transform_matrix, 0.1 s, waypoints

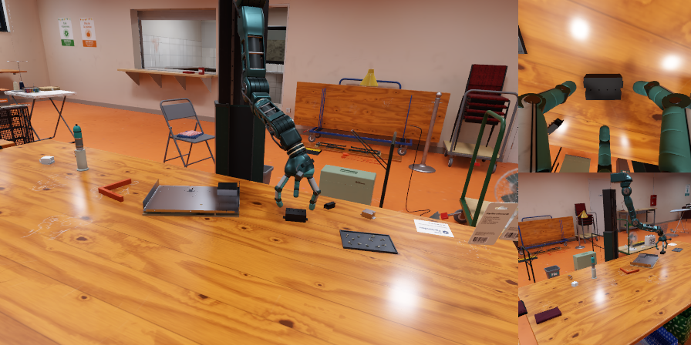R 464 118 59, 0 0 -100, -73 -69 0, 97, tips 0 -57 153, 49 28 152, -49 29 153. Base. Camera 1385 -189 494, -92 18 -34, 17 98 5
matrix: 0.689 -0.725 -0.003 0.464 -0.725 -0.689 -0.001 0.118 -0.001 0.003 -1.000 0.059; gripper: 0.097; thumb: 0.000 -0.057 0.153; index: 0.049 0.028 0.152; middle: -0.049 0.029 0.153
base: 0.000 0.000 0.000

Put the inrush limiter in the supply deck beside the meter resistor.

matrix: 0.689 -0.725 -0.001 0.464 -0.725 -0.689 -0.001 0.120 0.000 0.002 -1.000 0.049; index: 0.050 0.028 0.152; middle: -0.050 0.029 0.153
base: 0.000 0.000 -0.001
